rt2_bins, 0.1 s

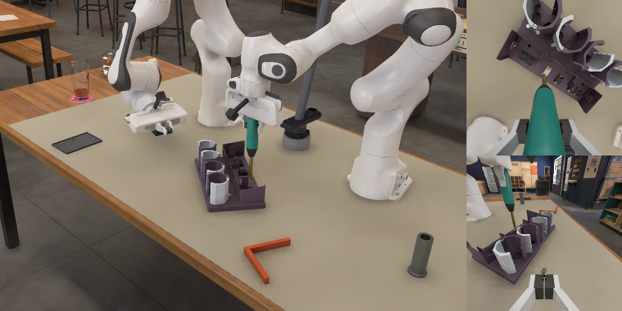R 428 -211 118, 17 96 -22, 99 -17 0, 2. L 345 86 209, -1 0 -100, 0 -100 0, 36. Camera 1479 1068 888, -65 -61 -46, -70 72 4

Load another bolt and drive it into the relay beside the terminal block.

0 128 128 128 128 128 128 254 128 128 128 128 128 128 171
